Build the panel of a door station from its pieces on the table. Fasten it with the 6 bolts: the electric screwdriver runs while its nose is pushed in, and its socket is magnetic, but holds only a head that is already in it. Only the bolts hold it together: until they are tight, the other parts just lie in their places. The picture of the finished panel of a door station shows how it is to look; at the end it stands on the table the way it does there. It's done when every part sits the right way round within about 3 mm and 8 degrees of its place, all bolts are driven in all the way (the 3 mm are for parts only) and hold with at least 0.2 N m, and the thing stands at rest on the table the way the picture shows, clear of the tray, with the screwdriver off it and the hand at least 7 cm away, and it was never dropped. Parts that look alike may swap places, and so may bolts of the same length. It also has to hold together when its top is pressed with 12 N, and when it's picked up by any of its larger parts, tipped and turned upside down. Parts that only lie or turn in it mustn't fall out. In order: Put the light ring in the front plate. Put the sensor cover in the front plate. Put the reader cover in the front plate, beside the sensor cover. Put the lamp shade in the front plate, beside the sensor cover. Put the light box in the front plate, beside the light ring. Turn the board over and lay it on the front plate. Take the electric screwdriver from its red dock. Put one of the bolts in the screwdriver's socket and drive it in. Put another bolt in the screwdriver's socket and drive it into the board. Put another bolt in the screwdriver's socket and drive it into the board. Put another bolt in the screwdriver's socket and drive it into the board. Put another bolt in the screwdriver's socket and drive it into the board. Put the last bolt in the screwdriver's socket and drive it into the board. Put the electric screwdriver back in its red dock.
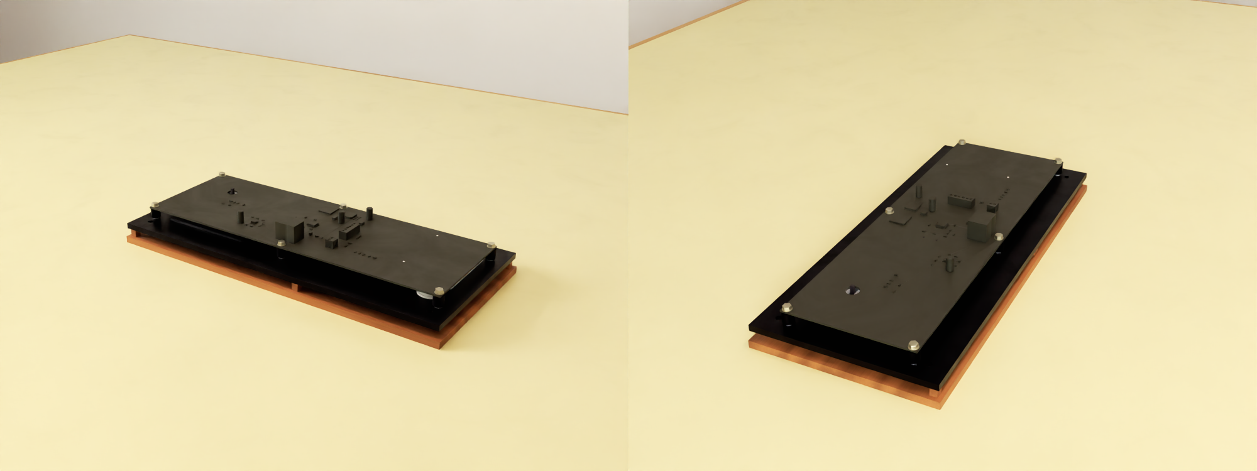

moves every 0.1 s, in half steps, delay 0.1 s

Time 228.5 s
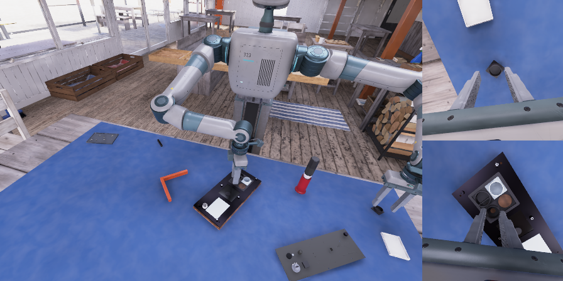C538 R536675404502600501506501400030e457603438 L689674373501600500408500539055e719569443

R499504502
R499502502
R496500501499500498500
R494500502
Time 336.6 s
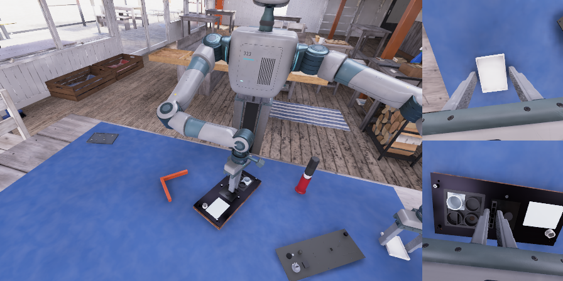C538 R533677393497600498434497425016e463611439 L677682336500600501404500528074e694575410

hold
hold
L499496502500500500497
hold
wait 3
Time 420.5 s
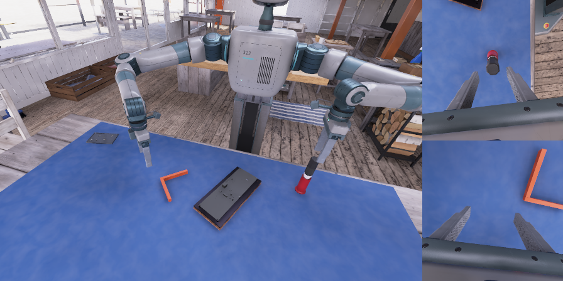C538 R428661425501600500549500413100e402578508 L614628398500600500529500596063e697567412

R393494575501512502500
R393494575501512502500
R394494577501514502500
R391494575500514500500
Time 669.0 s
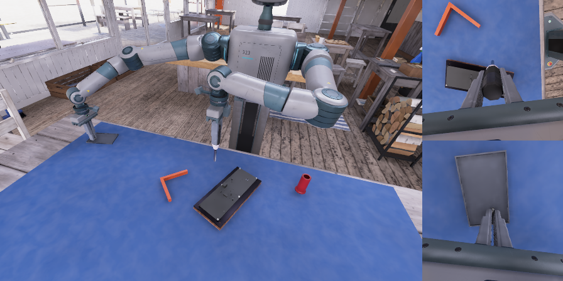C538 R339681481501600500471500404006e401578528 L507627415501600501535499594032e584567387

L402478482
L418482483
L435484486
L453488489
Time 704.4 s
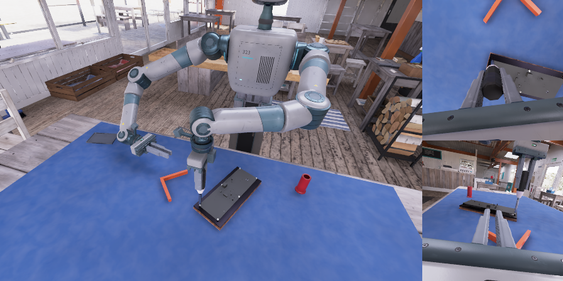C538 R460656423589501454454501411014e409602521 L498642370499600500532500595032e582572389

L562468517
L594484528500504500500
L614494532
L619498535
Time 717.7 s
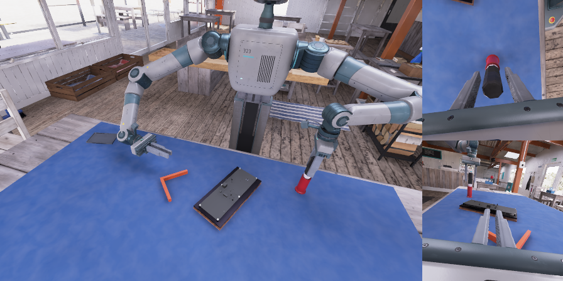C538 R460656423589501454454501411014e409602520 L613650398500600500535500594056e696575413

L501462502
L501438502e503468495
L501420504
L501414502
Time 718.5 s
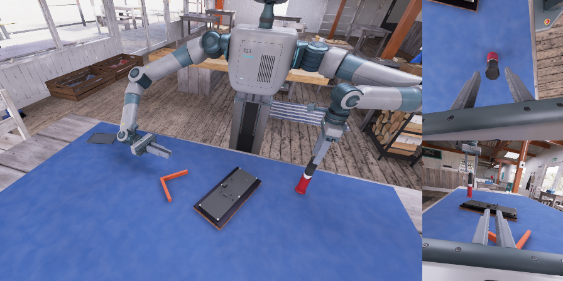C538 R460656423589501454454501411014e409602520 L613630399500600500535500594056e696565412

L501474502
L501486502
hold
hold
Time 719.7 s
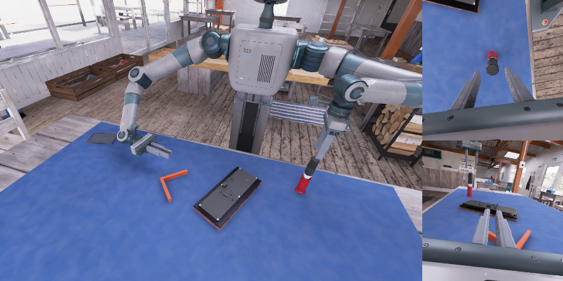C538 R460656423589501454454501411014e409602520 L613625399500600500535500594056e696564411

done
